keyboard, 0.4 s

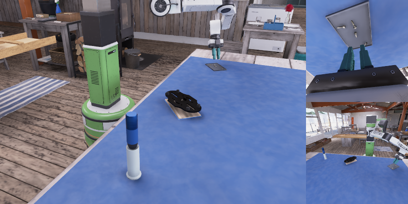R 446 486 1632, 5 88 -47, 99 0 12, 19. Base. Camera 557, 0 46 89, 100 0 0

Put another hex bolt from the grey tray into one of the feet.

> d1 f3 w1 k1 x3
